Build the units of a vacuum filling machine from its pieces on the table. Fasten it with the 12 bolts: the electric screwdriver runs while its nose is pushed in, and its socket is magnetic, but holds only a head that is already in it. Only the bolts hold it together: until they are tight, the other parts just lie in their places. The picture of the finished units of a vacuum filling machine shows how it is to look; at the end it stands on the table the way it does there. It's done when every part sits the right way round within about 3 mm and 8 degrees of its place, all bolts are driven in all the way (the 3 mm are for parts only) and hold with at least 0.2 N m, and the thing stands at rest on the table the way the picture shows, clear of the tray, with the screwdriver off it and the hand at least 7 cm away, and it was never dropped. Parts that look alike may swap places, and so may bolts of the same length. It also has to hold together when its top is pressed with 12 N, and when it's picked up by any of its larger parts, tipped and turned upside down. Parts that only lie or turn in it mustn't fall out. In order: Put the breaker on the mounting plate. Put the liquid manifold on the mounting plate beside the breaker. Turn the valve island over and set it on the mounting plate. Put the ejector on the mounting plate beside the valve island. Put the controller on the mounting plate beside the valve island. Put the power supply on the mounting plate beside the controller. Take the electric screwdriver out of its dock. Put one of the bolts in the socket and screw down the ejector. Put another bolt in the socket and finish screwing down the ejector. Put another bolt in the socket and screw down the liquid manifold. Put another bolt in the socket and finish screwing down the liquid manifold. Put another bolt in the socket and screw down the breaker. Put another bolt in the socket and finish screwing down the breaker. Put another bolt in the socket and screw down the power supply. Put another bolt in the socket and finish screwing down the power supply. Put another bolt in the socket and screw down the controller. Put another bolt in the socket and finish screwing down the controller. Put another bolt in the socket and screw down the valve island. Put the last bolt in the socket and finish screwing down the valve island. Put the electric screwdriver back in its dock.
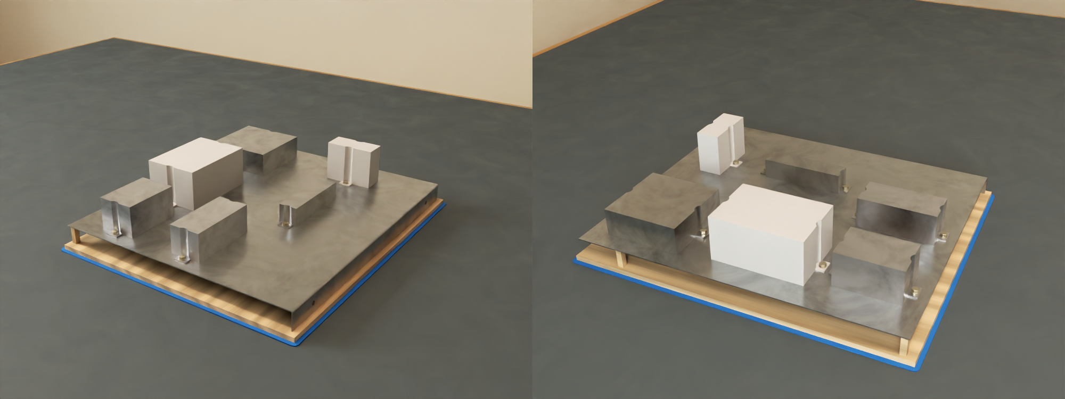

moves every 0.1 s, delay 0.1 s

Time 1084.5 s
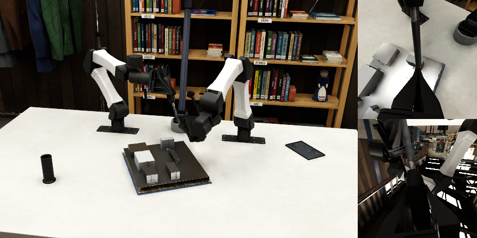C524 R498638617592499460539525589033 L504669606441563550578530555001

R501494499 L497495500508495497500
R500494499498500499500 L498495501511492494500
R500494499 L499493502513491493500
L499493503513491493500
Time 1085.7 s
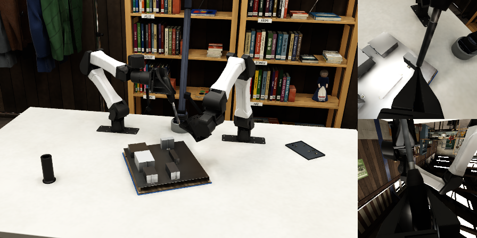C524 R498638616585496447553518583033 L505669606437563547565509576001

R500498499504511494500 L496492502500493507500
R500499498504511494500 L497493502500493506500
R500499498504511494500 L498492501500493506500
R500499499504511494500 L497492502500494507500
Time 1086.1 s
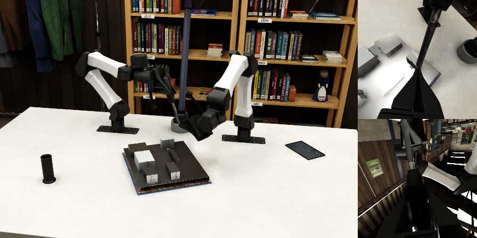C524 R498638616576494435565510575033 L505669606431562538558514580001

R500499499504511494500 L497492502500494507500
R500499500504511493500 L497492502500494507500
R500499500504511493500 L497491503499494507500
R500499500504511493500 L497492502499495507500
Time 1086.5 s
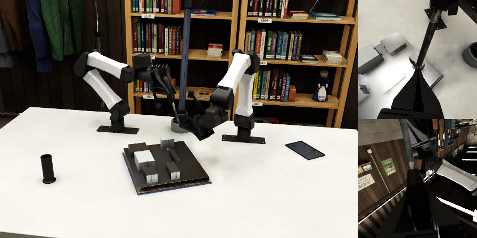C524 R497638615565493424576502565033 L505669606426560531550518585001

R500499500504510494500 L497492502499495507500
R500498500504509494500 L497493502499495507500
R501493500502506493500 L499497499498496504500
R501490500500503493500 L501502496498497501500
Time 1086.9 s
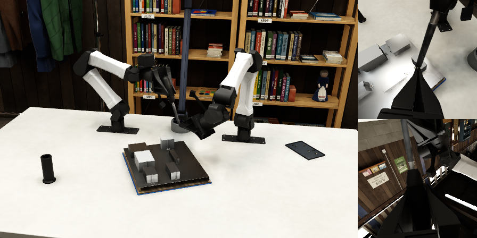C524 R497638615554493416584494554033 L504669606422558523543523588001

R501489501 L501503496
L501504497499499499500
hold
hold
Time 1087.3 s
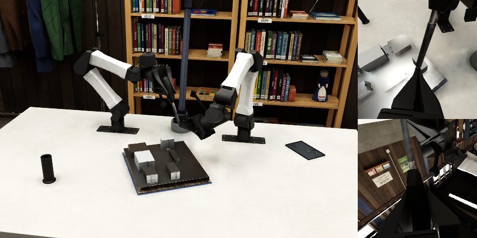C524 R497638615552493415585493553033 L505669606421558522542524587001

hold
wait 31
L501503497499499499515
R502489500 L500501499500500500509
R502489500498500494500 L499500500
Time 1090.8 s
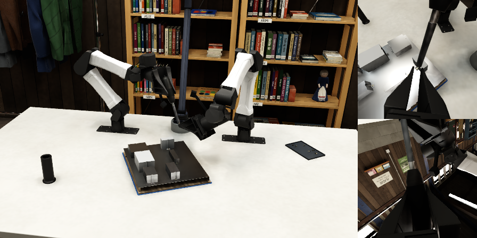C524 R497638615552493415585493553033 L505669606421558522542524587014

L499499500
R501488501 L500500499
R500486501 L501501499
R501486500499498498500 L502502499
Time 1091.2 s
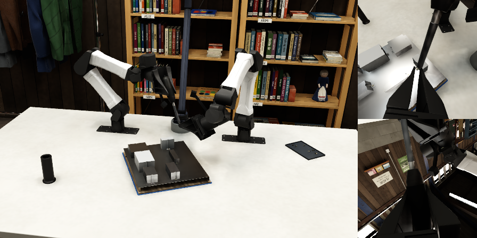C524 R497638615552492415585493553033 L505669606421557522542524587010

R503488496500496503500 L506503497
R505493493501493507500 L510502495
R506498490503491509500 L513497494
R505503490505490510500 L514494494
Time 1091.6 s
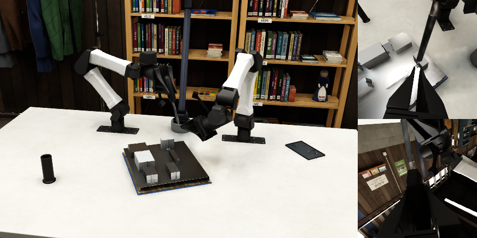C524 R498638613559502419581501559033 L508670604421558522542524587010

R504506491507490510500 L512494496
R501507493508491509500 L508496498
R499507496510491507500
R496506498511491506500
